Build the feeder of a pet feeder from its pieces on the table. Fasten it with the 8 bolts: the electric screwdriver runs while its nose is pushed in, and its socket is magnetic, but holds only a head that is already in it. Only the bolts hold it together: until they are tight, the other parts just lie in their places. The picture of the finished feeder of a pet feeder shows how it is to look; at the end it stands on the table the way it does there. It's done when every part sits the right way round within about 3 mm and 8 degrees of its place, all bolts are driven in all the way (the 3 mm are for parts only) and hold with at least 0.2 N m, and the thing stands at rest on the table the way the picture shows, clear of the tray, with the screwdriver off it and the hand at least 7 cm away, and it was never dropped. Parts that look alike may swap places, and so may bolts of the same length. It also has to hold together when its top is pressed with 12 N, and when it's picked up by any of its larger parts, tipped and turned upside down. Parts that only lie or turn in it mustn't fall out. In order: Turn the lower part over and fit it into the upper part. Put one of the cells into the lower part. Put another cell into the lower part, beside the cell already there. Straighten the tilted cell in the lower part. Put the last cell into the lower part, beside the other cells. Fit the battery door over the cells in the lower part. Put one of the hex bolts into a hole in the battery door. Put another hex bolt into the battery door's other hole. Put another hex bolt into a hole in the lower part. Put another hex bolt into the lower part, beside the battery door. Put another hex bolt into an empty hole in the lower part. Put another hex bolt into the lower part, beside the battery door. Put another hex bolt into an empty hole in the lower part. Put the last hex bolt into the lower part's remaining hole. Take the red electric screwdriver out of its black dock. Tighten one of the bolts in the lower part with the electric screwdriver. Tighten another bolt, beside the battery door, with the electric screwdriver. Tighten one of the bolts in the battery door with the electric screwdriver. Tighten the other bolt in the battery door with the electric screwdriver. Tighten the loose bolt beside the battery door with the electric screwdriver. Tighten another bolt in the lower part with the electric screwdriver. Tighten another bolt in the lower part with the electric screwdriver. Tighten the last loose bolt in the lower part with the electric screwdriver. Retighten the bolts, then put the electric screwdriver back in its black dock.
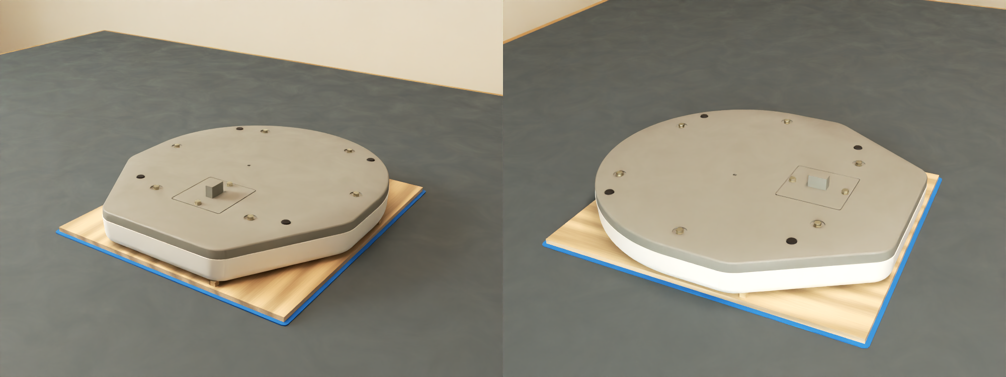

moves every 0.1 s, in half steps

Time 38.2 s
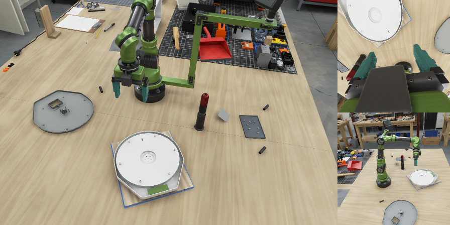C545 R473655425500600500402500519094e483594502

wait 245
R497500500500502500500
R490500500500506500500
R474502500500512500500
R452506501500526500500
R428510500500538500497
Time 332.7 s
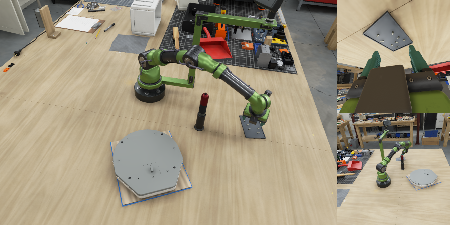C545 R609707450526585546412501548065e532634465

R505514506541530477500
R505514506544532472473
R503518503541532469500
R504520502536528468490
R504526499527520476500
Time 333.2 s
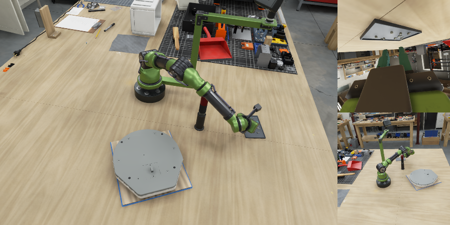C545 R610712451560553560429501571026e519640452

R503530497516512484500
R499526498508506494500
R500518500
R500508500
hold
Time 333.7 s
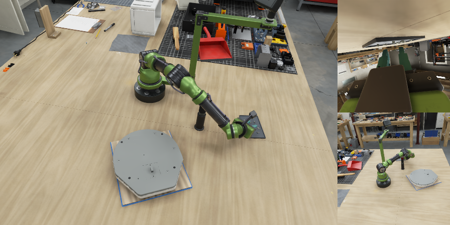C545 R610717451565547560432500573026e517646448

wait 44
R500500500500500500488
R500502500
R498504501
R497508503
R497514503
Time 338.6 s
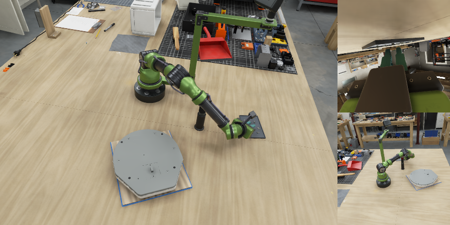C545 R610717451565547560432500573014e517646448

R497516503
R498514501
R499508498
R500504500
R500502500500502500500
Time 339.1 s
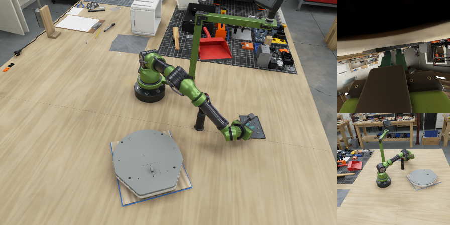C545 R610721452565547560432500573014e517648447

R500502500500502500486
hold
hold
hold
hold
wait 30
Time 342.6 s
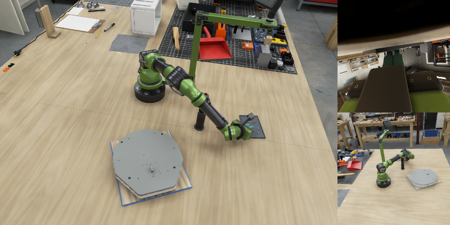C545 R610721452565547559433500574006e516648447

hold
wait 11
R500498500
R500492500
R497482497
R494470492498502501500
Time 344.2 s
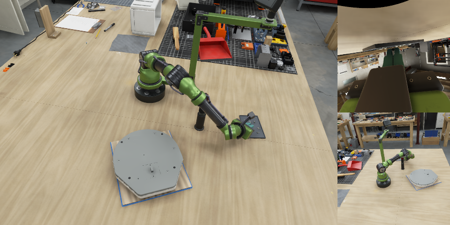C545 R609718451565548559433501574006e516646448

R486462480495508504500
R476460458494516508500
R464462437490522513500
R454468422488528517500
R445474414487532519500
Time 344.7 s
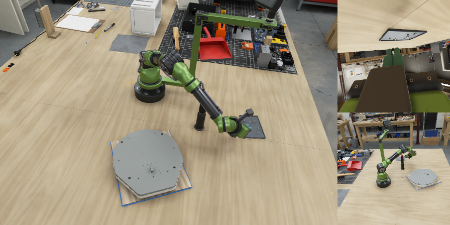C545 R600708436569559541449501586006e509632451

R439476413488534520500
R435480414489534522500
R427484415492534522500
R423488418493534524500
R420488421493534524500
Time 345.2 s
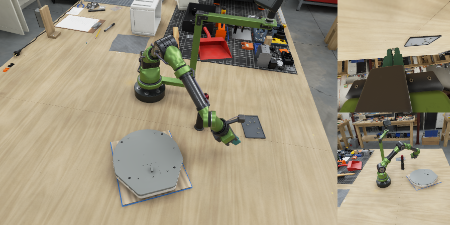C545 R580704413564576514478500598006e504620458

R419490424495534525500
R415492428498534525500
R411490433499534524500
R407492437499536524500
R403494442500536526500
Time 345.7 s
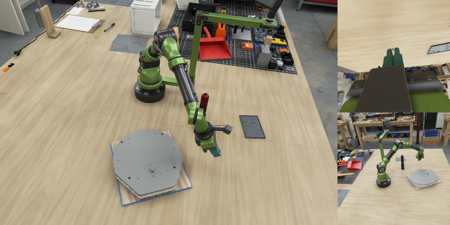C545 R555701395546589494511500599006e503615463

R402498446503534526500
R398500452505534525500
R396502459506536523500
R394504463508536522500
R392508467511534522500
